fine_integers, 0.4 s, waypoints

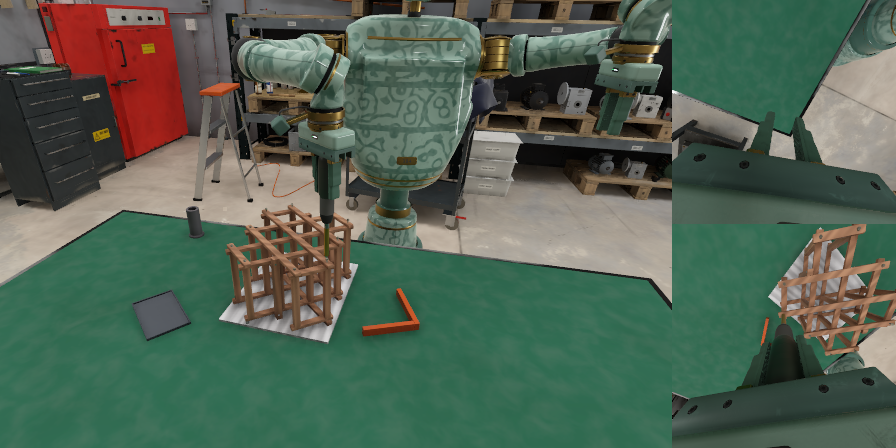R 552 -234 340, -2 2 -100, -79 -61 0, 34. L 465 335 446, 0 0 -100, -100 5 0, 26. Base. Camera 1241 -232 628, -88 2 -47, 2 100 2
55226,-23432,33994,-28054,13799,393,3400,46507,33519,44639,-21673,22696,4,2634,0,0,0

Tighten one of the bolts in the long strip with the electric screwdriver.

55456,-23759,34281,-27679,14527,394,2442,46472,33535,44645,-21672,22692,-4,2634,6,10,0
